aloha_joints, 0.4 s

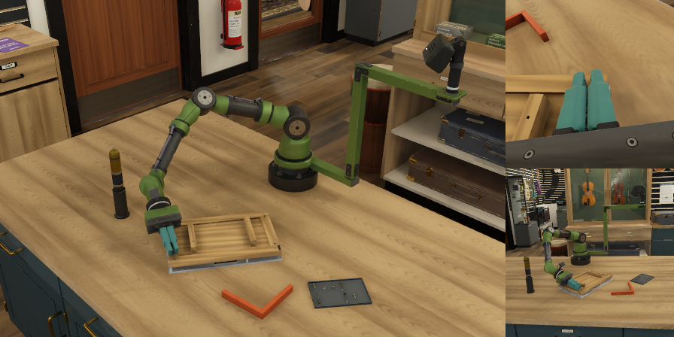R joints 40 69 45 79 25 50 49, 574 75 56, 36 85 -39, 92 -39 -1, 6. Camera 1329 1145 1051, -61 -61 -50, -71 70 0
[0.693, 1.209, 0.790, 1.379, 0.439, 0.880, 0.862, 0.06]

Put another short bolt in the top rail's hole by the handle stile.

[0.692, 1.214, 0.790, 1.377, 0.439, 0.879, 0.860, 0.22]
